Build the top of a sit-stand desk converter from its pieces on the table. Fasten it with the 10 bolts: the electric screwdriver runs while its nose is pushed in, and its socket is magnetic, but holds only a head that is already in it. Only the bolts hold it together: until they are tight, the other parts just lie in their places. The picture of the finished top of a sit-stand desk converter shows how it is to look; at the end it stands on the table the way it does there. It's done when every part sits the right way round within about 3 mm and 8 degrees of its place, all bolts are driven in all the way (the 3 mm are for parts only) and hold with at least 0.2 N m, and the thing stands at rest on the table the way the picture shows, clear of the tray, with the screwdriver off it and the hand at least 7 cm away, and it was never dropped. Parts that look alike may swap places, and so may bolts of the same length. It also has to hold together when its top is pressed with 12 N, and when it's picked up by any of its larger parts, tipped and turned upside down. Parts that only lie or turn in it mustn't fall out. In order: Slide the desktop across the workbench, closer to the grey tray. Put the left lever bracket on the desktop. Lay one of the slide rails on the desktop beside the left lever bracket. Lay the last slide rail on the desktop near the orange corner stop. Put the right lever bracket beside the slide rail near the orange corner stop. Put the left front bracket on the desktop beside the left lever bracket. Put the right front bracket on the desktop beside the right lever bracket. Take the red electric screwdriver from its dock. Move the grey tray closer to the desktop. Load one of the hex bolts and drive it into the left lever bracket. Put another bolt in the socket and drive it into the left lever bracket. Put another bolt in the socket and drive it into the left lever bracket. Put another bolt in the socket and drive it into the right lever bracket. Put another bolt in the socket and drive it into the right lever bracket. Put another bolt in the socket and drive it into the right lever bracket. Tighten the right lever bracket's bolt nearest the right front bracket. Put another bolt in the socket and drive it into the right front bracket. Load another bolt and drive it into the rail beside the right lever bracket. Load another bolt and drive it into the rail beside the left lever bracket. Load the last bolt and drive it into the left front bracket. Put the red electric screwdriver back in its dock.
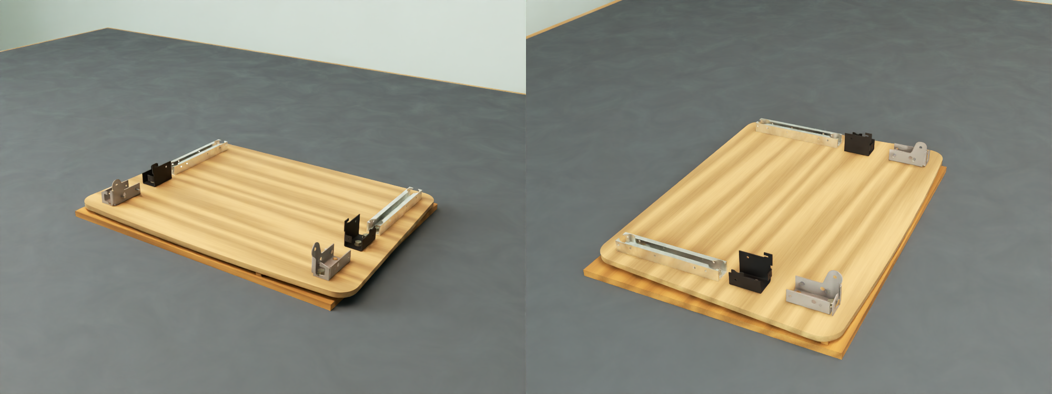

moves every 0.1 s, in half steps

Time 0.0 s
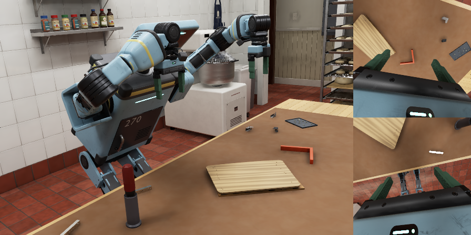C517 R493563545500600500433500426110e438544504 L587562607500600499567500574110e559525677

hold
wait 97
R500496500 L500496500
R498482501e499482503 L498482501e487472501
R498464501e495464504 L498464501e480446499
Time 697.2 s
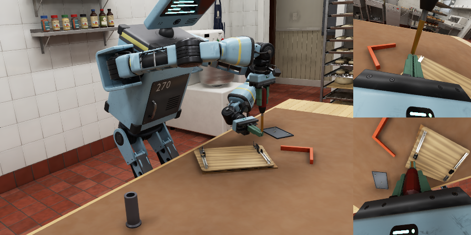C517 R586589586501600500420501440030e511529565 L585621587546516413411500454001e602569682

R500504504500544500500
R498504505500546500500
R495504504502542499500
R495502498503534501500
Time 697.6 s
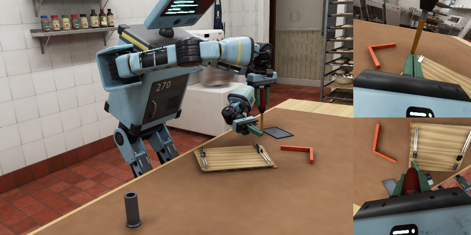C517 R586589586501600500405501469030e511529564 L586621587546516413411500453001e602569682

R497502497501522502500
R499504498500506500500
R501504502500482500500
R500502500500450500500
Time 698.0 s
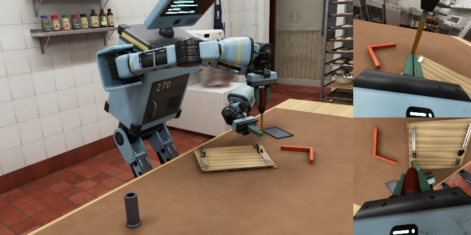C517 R585589586501600501403501476030e511529564 L586621587546516413411500454001e602569682

R500502500498426501500
R500502500498412501500e503506501
R500502500498404501500
R500502500500404500500e500506500
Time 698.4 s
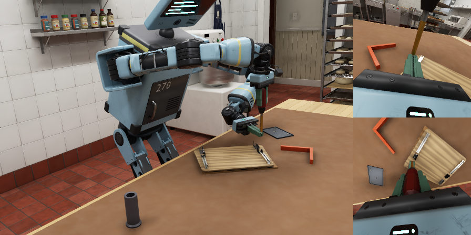C517 R586589586500600500437501422030e511531564 L585621587546516413411500453001e602569682

R501500502499406498500
R501502502500404500500
R501504502500422500500
R501498502500460500500
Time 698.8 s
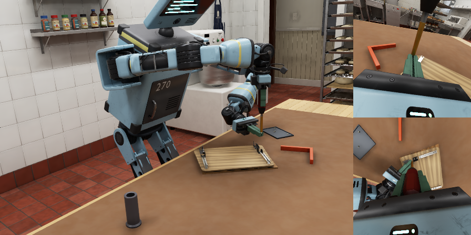C517 R586589586500600500494500400030e511533564 L585621587546516413412500453002e602568682

hold
hold
hold
R500500500
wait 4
L500500500500500500515
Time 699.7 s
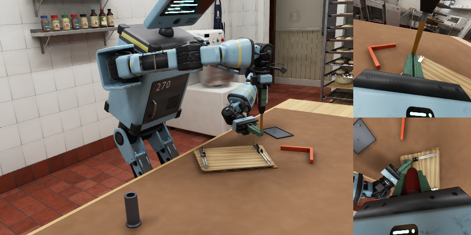C517 R586589586500600500504500400030e511533564 L585621587546516413411500454002e602568682

L500500500500500500511
hold
hold
hold
R500494500
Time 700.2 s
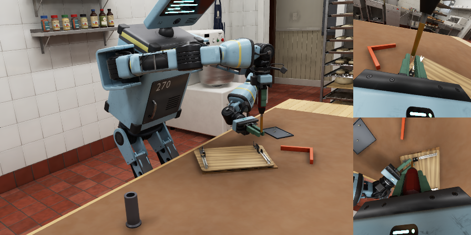C517 R586589586500600500504500400030e511533564 L586621587546516413411500454013e602568682

R500490500
R500482500e498484501
R498478501
R499478503
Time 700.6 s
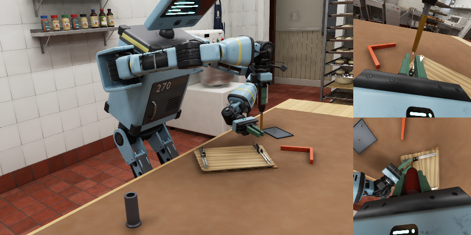C517 R586587586500600501504501400030e511531564 L585622587546516413411500454013e602569682

R500480500
R500492500
hold
hold
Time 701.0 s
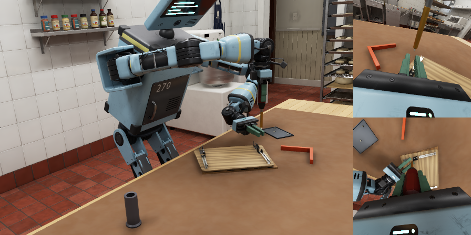C517 R586584587500600500504500400030e511530564 L586621587546516413411500454013e602569682

hold
hold
hold
hold
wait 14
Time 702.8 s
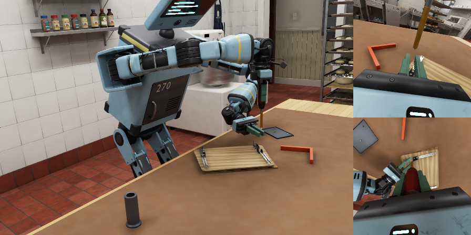C517 R586584587500600500504500400030e511530564 L586621587546516413411500454013e602569682

hold
hold
R500492500 L496500506
R498484501 L492500514
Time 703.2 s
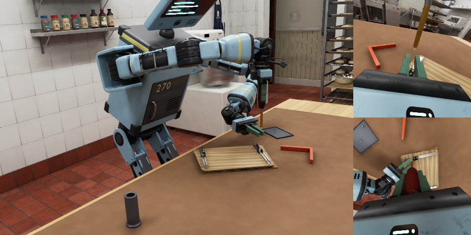C517 R586583586500600500504500400030e511529564 L585621588546516413411500454013e602569683

R497484510 L493502526504496499500
R494492517 L496504540508492499503
R490516530 L509506550518484502500e503488518
R489544538 L523506560527476503494
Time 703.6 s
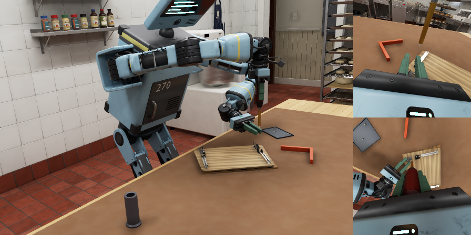C517 R584585591501600500504500400030e511529565 L586622597553525419416504446015e603569686

R488562541 L535508564535468502500
R489568538 L542512565540464504500e507478506
R494554528 L545508566543464505500
R494542517 L546508570545462506500
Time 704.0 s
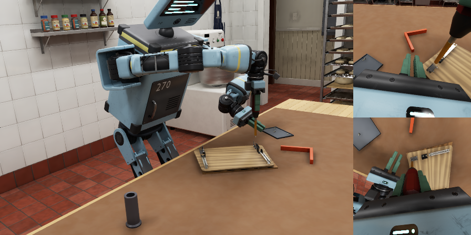C517 R582598599500600500503500400030e512535565 L595624612570547447432521430010e604563689

R497526508 L544508571544466509500
R499510503 L544508569543470511503
R500500500 L543510567540478521503
L540514564536488531496
